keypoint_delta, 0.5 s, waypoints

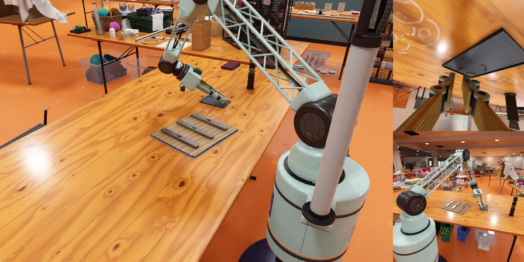R 139 684 1538, 81 58 5, -6 0 100, 18. Base. Camera 728, 0 50 87, 100 -1 0

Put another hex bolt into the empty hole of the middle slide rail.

R502510499500500508500500496 B500499500
